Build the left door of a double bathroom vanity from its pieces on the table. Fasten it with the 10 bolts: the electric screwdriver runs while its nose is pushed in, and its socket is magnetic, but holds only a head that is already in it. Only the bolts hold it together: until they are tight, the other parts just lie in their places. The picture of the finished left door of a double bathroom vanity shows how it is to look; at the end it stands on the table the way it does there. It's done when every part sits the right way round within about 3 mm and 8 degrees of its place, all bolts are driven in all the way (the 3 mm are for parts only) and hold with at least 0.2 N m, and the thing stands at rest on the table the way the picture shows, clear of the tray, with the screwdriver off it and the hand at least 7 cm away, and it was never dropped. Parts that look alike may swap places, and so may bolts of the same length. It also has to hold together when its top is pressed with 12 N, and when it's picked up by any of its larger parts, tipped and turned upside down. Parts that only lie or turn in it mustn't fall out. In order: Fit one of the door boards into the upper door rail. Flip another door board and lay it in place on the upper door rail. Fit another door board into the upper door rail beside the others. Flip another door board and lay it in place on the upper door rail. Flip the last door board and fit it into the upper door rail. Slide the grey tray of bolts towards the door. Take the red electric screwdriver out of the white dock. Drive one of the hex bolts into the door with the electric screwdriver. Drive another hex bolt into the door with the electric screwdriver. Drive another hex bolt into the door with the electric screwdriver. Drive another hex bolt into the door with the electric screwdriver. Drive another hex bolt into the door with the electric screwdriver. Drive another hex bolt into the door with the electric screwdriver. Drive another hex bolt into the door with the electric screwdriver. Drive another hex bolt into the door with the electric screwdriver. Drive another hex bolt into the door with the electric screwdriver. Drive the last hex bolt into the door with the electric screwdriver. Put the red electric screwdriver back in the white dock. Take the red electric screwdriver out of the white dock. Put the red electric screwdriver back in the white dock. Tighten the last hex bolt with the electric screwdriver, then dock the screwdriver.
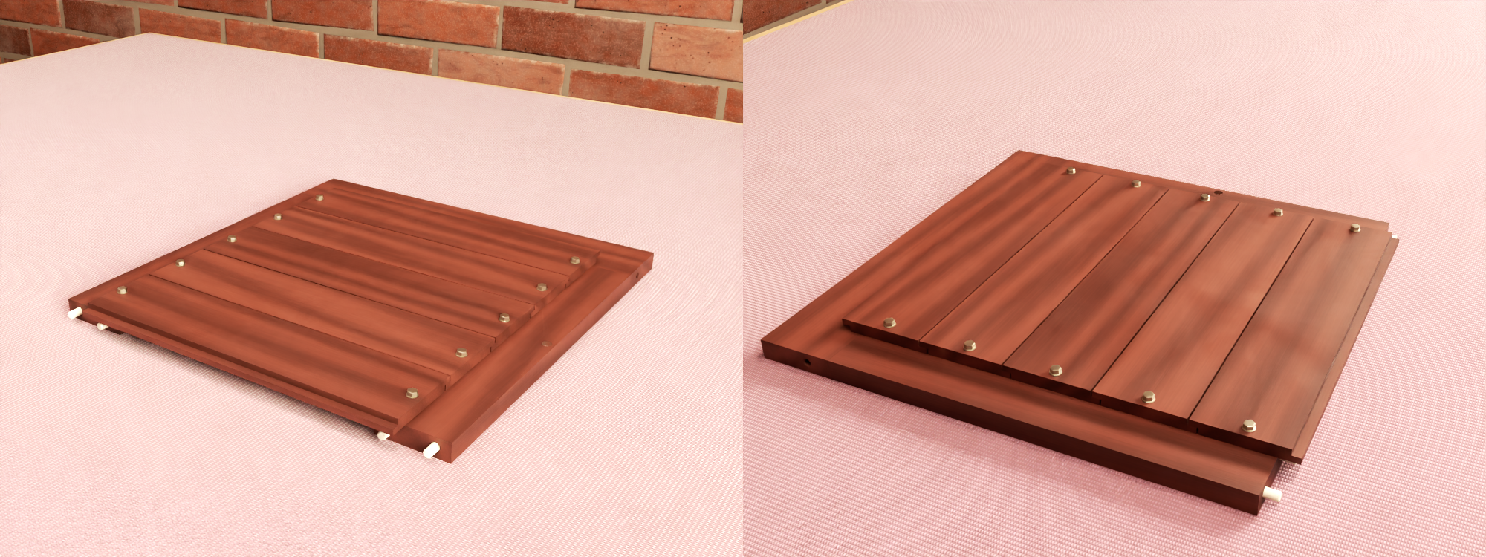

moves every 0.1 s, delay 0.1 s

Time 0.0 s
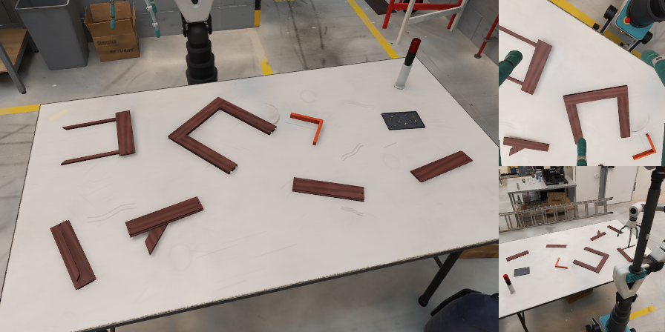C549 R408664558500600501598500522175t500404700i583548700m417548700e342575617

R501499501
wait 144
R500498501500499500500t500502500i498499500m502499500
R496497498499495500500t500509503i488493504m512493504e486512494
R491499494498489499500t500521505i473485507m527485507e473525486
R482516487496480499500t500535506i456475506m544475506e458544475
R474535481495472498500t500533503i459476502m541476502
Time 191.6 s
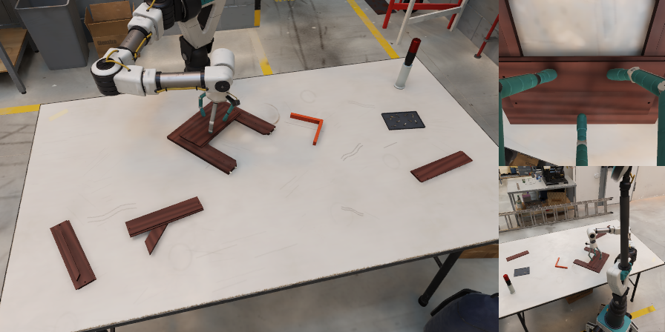C549 R465744523483598513409489460079t500454700i540523699m460523699e390677504

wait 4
R500500502
R500501502
hold
R500502501
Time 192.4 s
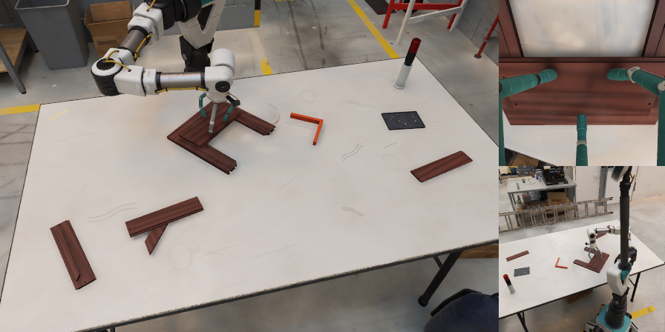C549 R465745523483598513409489460079t500454700i540523699m460523699e390678504

R500501501i500500501
hold
R500501500
hold
R499501500
R499501499
Rt500500499
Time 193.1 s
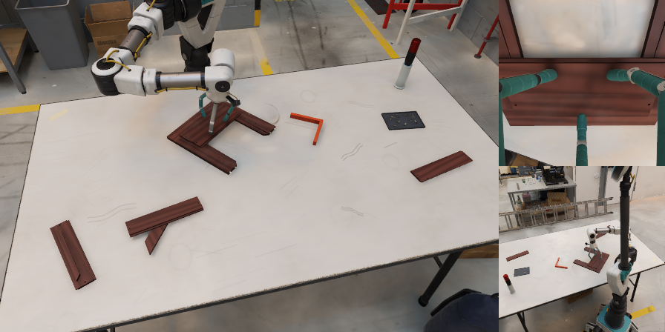C549 R465745523483598513409489460079t500454700i539523699m460523699e390678504

R500500499i502500501
hold
R500501500i504501501
Rt500500501
Ri505502501
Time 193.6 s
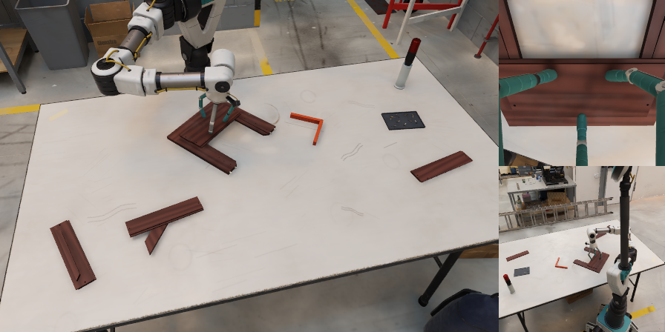C549 R465745522483598513409489460077t500454699i537522699m460523699e390678504

Ri506502501
hold
Ri507502501
Ri508502501
Ri508503501
Rt500499500i509503501e501528503
hold
Ri508502500
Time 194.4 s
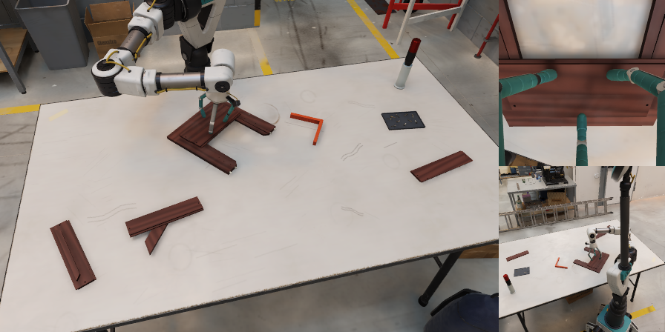C549 R466745522483598513409489460079t500454700i540524700m460523699e390679504

R499501501
hold
Ri501500500
Rt500505500i494497500m506497500
Rt500511499i486493499m513493499
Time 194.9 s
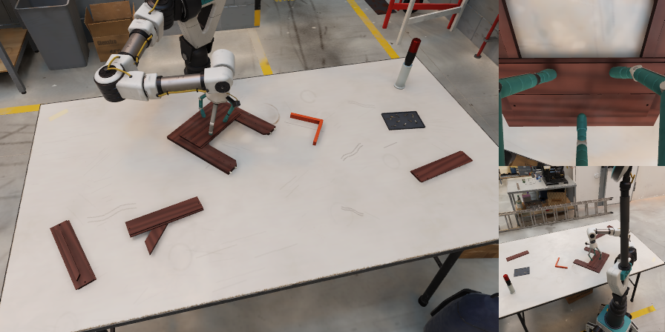C549 R465745522483598513409489460082t500453700i544524699m460523699e391684505

Rt500516497i479489497m518489497
Rt500496500i501501500m494503500
Rt500489501i509506501
Ri511507502m487508502
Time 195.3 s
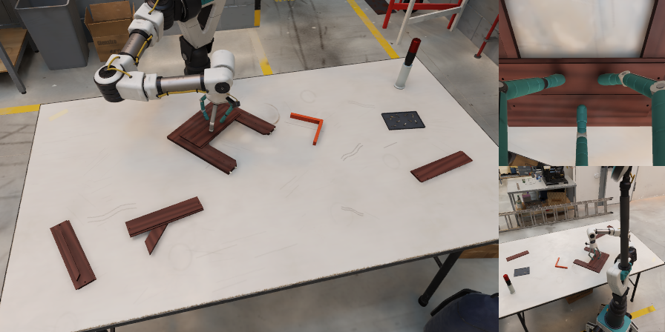C549 R465745522483598513409489460053t500465698i529516698m473515698e391684505

hold
Rt500498500i503501500
hold
Ri504501500
Ri503501501
Ri503501501
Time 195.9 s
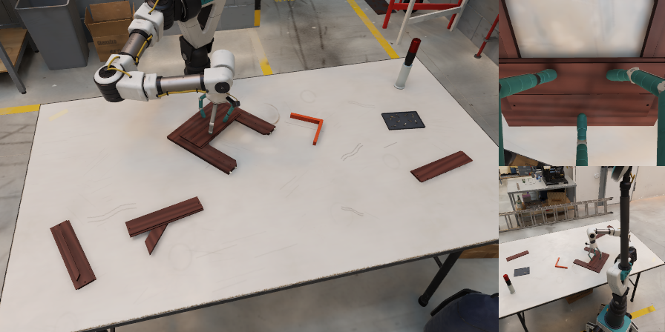C549 R465745522483598513409489460079t500453699i540523699m460523700e391684505

hold
hold
hold
hold
Ri504501501
hold
hold
Ri504501500
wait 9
R500500501
R500500500
R500501500
hold
R500500500t500501500i504501501
hold
R500501500
Ri505501501
hold
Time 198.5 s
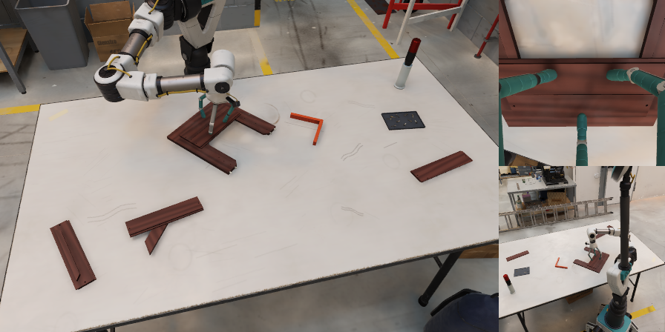C549 R465745522483598513409489460078t500454699i539523699m460523700e391684505

hold
Ri506501501
Rt500500501
hold
hold
Rt500499500i506501501e500511502
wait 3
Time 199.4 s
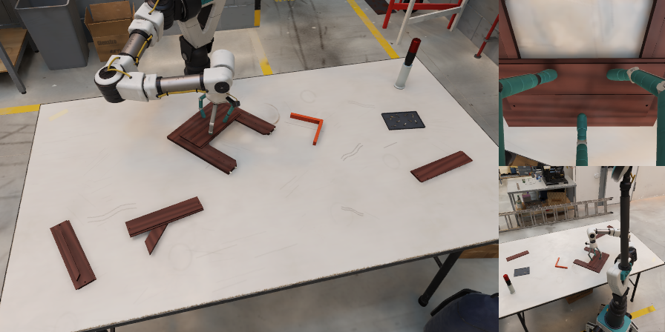C549 R465745522483598513409489461079t500454700i540523700m460523700e391686505

hold
hold
hold
Ri507502500
hold
hold
hold
Rt500499500
Ri505501501
Ri504501501
hold
Ri504501501
hold
hold
Ri503500501
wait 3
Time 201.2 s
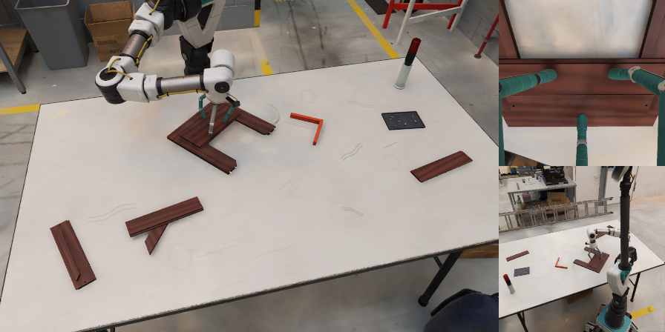C549 R465745522483598513409489460080t500453700i541523700m460523700e391687505

Ri503500501
Ri502500501
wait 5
Ri502500501
Ri501500501
hold
hold
hold
Ri501500500
R499501501
R499500501
hold
Rt500501500
hold
hold
Ri500501501
R500501502
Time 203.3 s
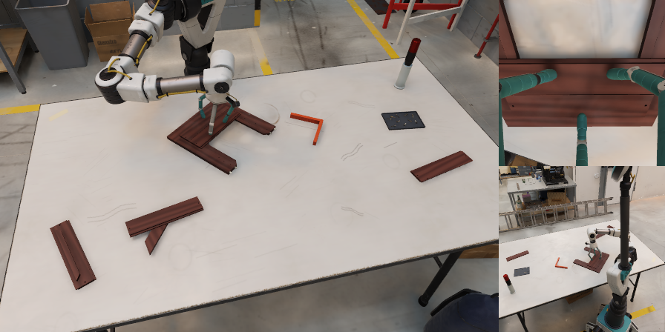C549 R465745522483598513409489460079t500454699i540523700m460523700e391687505

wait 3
Re500508502
Ri500502500
Rt500499500
hold
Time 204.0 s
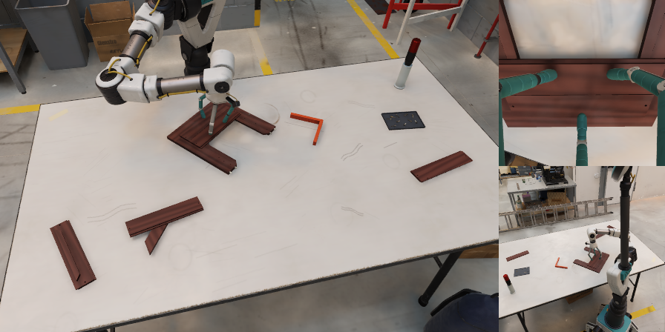C549 R465745522483598513409489460079t500454699i540523699m460523700e391688506

Rt500499500
Ri500501501
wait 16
Rt500500501
hold
hold
R499501501i499500500
Rt500499500
hold
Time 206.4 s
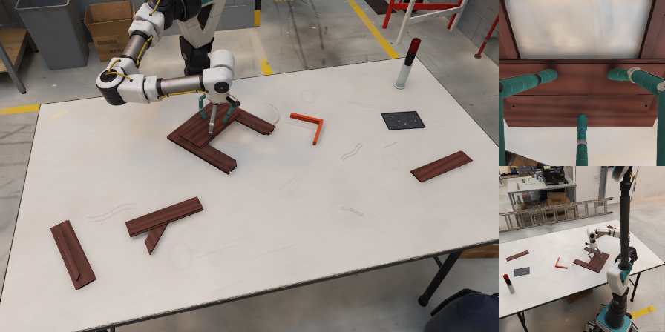C549 R465745522483598513409490460079t500454700i540524700m460523700e391688506

hold
hold
R499501502500500501500t500500499
hold
hold
Ri500501500
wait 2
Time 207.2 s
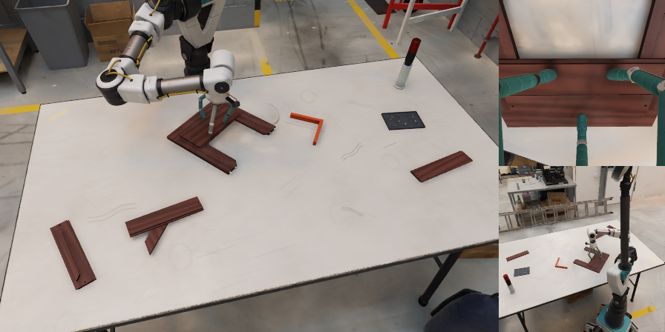C549 R465745522483598513409489460079t500454699i540523699m460523700e391689506

R499501501t500500501
hold
Ri501501501
Ri501500501
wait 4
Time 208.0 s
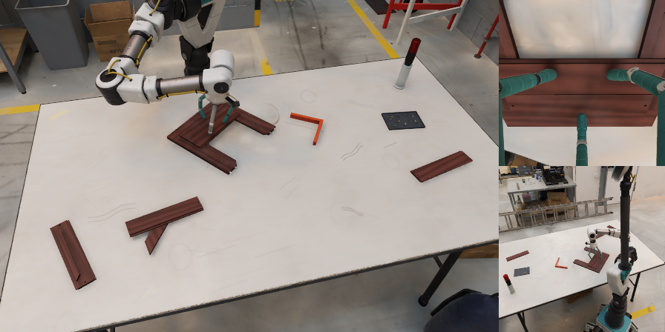C549 R465745522483598513409490460079t500453700i540523700m460523700e391688506

hold
Rt500501500
hold
Re500507501
Ri502500501
hold
Ri502500500
hold
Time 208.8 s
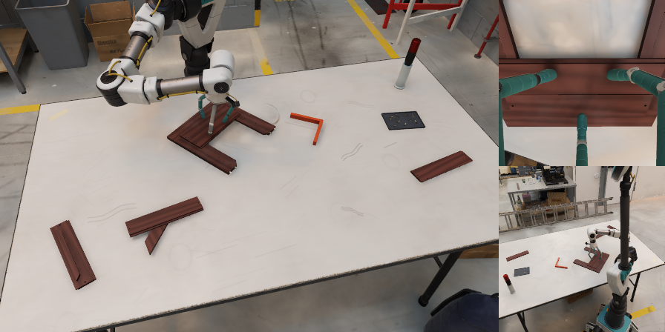C549 R465745522483598513409489460079t500453700i540523700m460523700e391690506

hold
hold
hold
Ri503500501
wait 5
Rt500501499i503500500
hold
hold
Rt500499501
hold
Ri504501501
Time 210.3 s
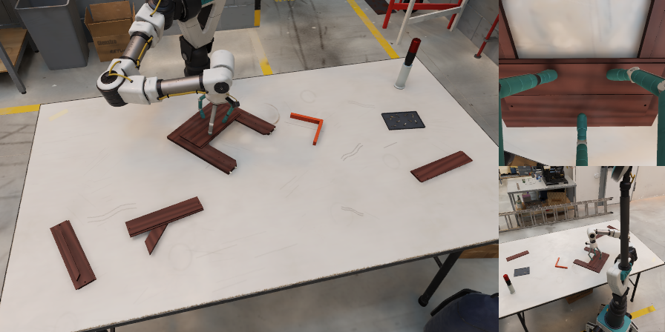C549 R465745522483598513409489460078t500455699i540523699m460523700e391690506

hold
hold
Rt500498500
hold
hold
Ri503502501
hold
hold
Rt500498500
hold
hold
Rt500498501i504502501
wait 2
R500500502
R500497502
R500493502i503502501e499493499
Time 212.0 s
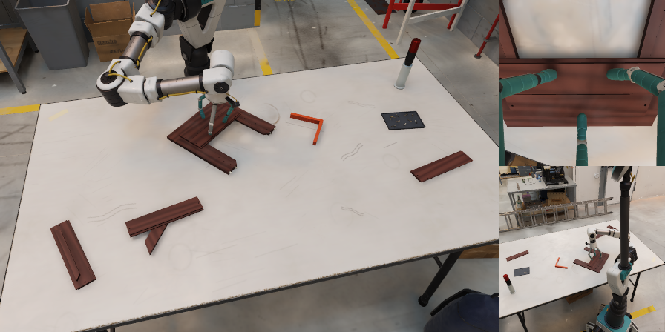C549 R465745522483598513409489460079t500454700i541523700m460523700e391690506

R500486501t500498500e499486498
R500482501t500501500i499500500e499481498
R500485502t500502499i497499499
R500491502
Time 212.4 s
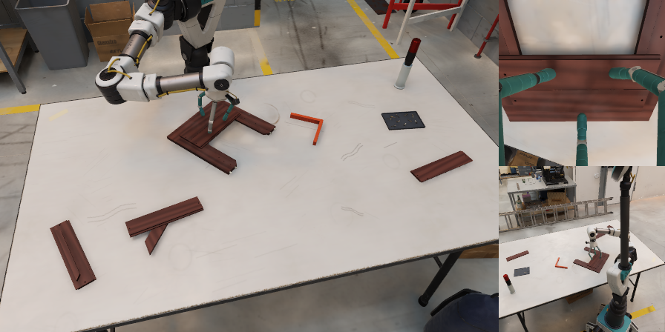C549 R465741522483598513409489460082t500452700i543525700m460523700e391687505

hold
hold
hold
hold
hold
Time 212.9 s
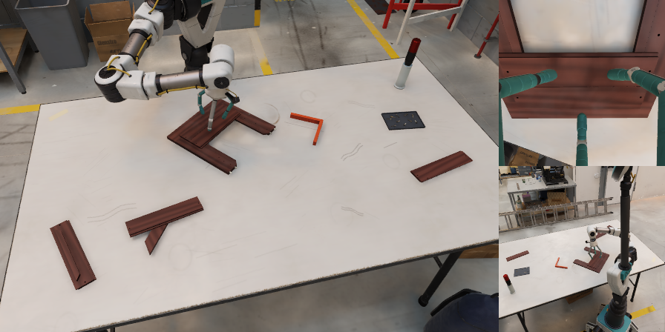C549 R465740522483598513409489460079t500454699i540524700m460523700e391685505

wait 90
Re497490499
Re496482498
Re495475498
Re495474499
Re495474500
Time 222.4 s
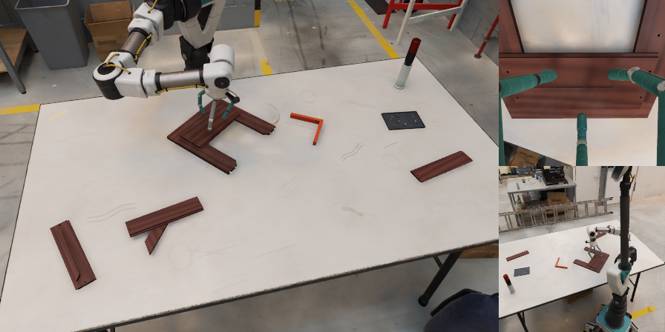C549 R465740522482598513409489460079t500454699i540524700m460523700e390678504

Re496474500
Re497474501
Re497475501
Re498476501
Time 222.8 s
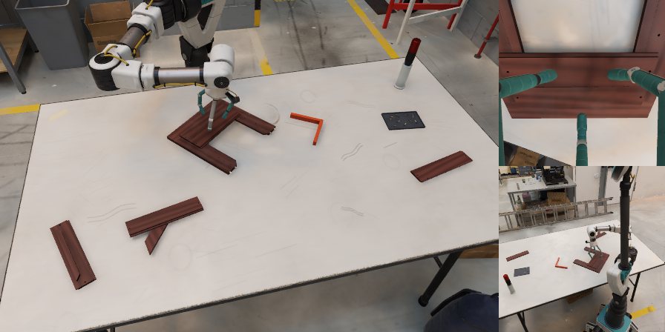C549 R465740522482598513409489460079t500454699i540524700m460523700e390672504

R500499501
hold
hold
hold
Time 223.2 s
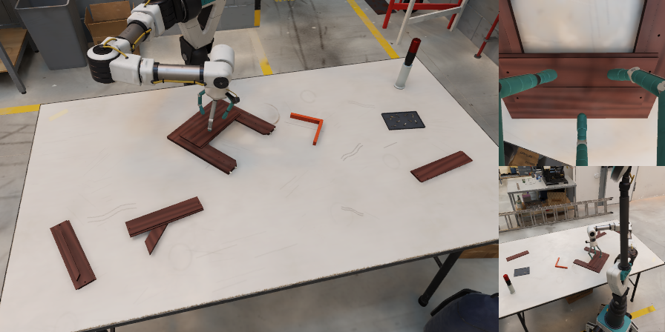C549 R465740522483598513409489460079t500454699i540524700m460523700e390666504

hold
hold
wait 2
R499497499499502500500
R497493491498508501500
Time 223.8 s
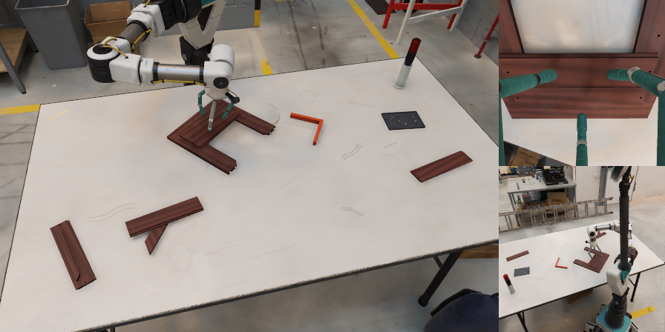C549 R465740522483598513409489460079t500454699i540524700m460523700e390665504

R493490481495517503500
R488492467492528505500e488495504
R485496458489536506500
R482499450488541506500
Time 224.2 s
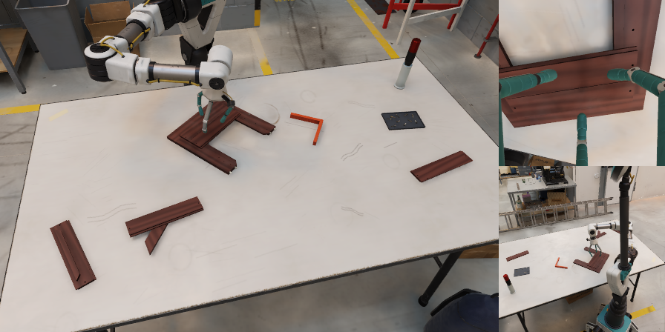C549 R462738515482598512403484480079t500454699i540524700m460523700e388665505

R481500448487543506500
R481501447486543505500
R481500448486543505500
R481500449485543505500
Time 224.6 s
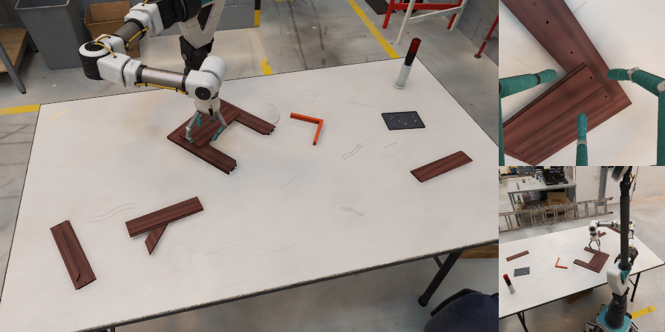C549 R456738498480598507407478529079t500454699i540524700m460523700e384664506

R481500449485543504500e496498502
R481500449485543504500
R481500449485543503500
R481500449485543502500
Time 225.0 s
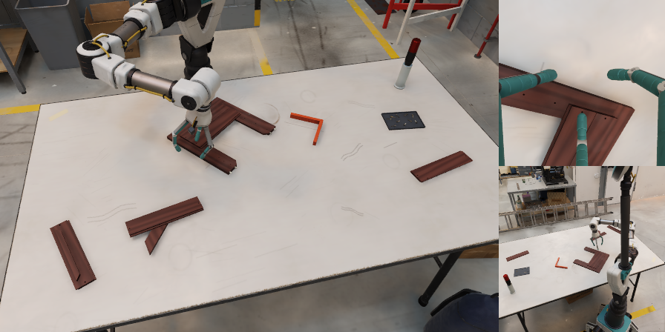C549 R450739480477597503433482572079t500454699i540524700m460523700e382664507

R482500448484543502500
R483499448484543502500
R482498449484543501500
R483499449484543500500e510498497
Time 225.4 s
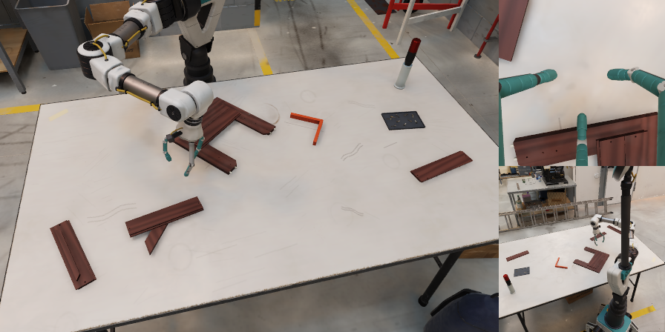C549 R444739463475597499475495597079t500454699i540524700m460523700e383664507

R482499449483542500500
R482499448483542500500
R482499449483542499500
R482500449483543498500
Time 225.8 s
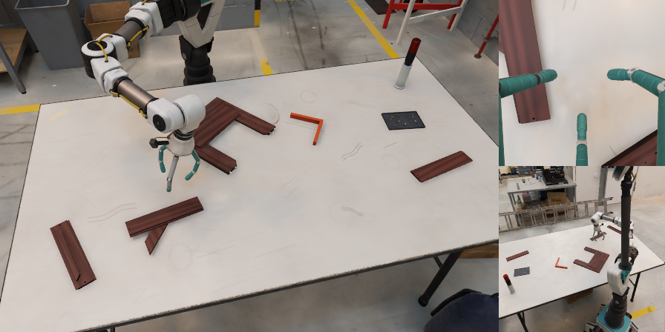C549 R438740445473596495522512597079t500454699i540524700m460523700e386663506

R482500449482542498500
R482499449482542498500
R482500451482541498500
R483501456484537497500
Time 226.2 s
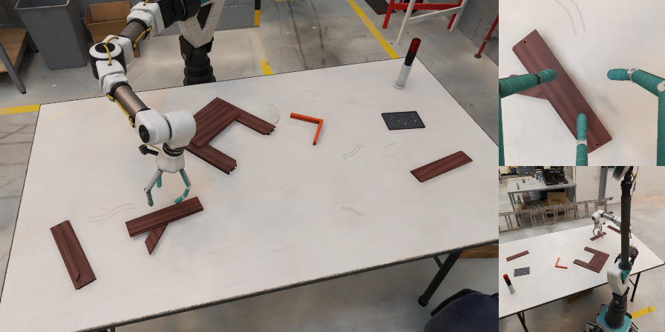C549 R431740428471595490564527572079t500454699i540524700m460523700e392664504

R486501464486530497500
R491500478491519498500
hold
R499498498
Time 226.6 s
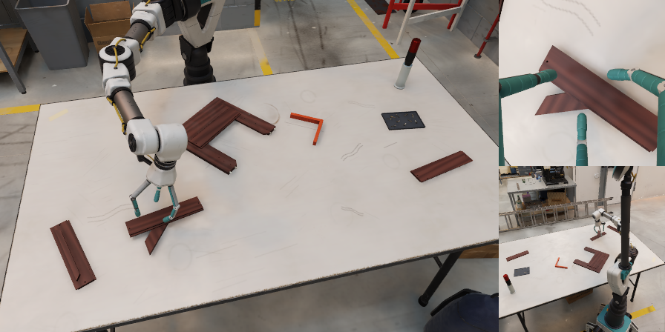C549 R426741416469594487584533544079t500454699i540524700m460523700e400665502

hold
R500498501499500500500
hold
hold
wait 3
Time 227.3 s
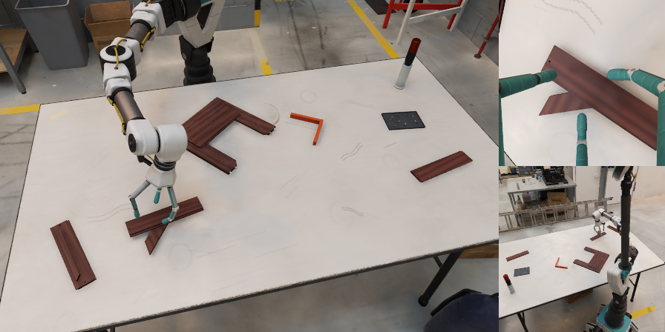C549 R426741415469594487584534543079t500454699i540524700m460523700e400665502

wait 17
R501503503
R503509503
R504513503
R504513502499500500500
R502511502
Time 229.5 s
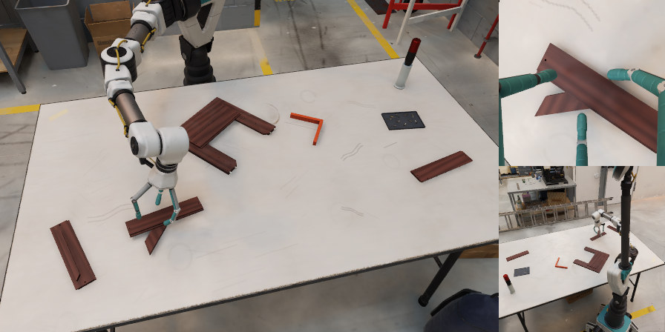C549 R427744416469594486584534543079t500454699i540524700m460523700e400666502

R500510502
hold
R500503502
hold
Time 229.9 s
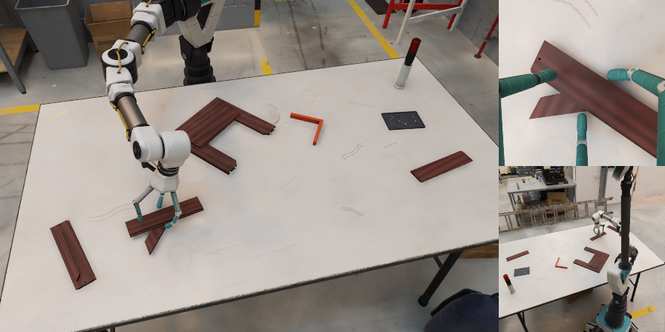C549 R427747416469594486584534543079t500454699i540524700m460523700e401667502

Rt500502500i499499500m501499500
Rt500507500i494496500m506496500
Rt500512500i490494500m510494500
Rt500510500i490494500m510495500
Rt500506499i491495498m509495498
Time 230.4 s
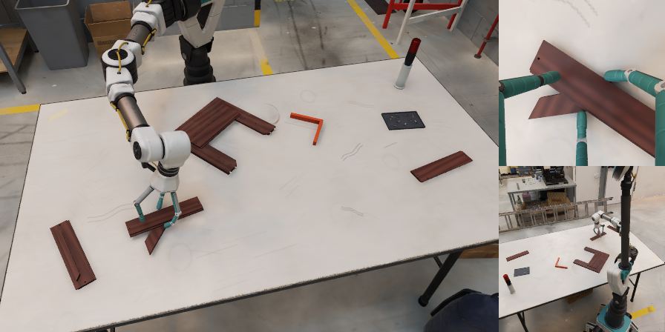C549 R428748416469594486584534543063t500464699i534519700m466519700e401668502

hold
Rt500507499i490495498m511494498
Rt500507499i488495498m512494498
Rt500507499i487494498m513494498
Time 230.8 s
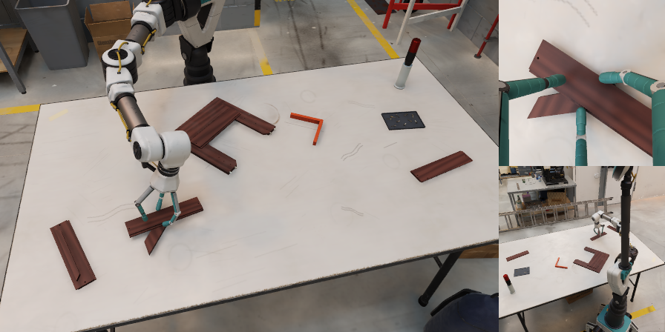C549 R428748416469594486584534543054t500469698i531516699m470516699e401668502

Rt500495502i497502501m502503501
Rt500493502i497503501
Ri496504500m503505500
Ri496503500
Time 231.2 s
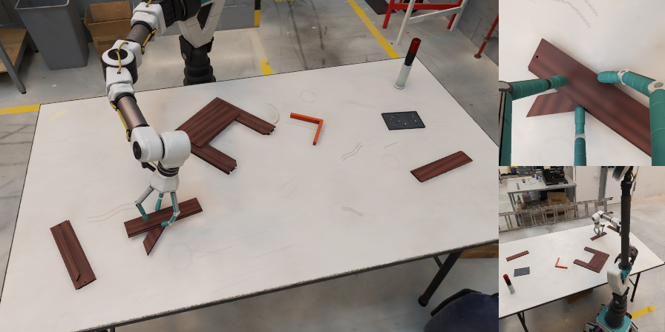C549 R427747416469594486584534543053t500469699i530515700m469515700e401668502

Ri496503500m504503500
Ri495503500m505503500
Ri495504500
Rm506503499
Ri494504500
Rm507503499
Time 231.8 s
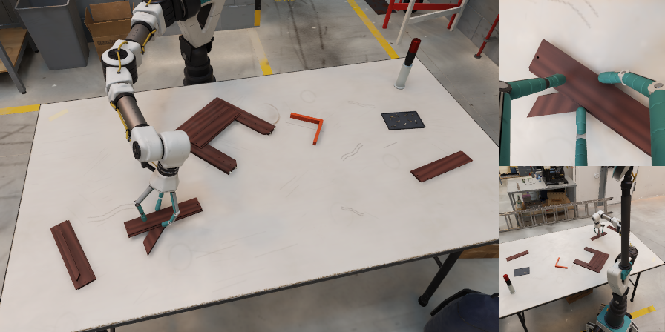C549 R427747416469594486584534543055t500468700i530516700m469516700e401668502

Ri493504499
hold
Ri492504499m508503499
R501498502
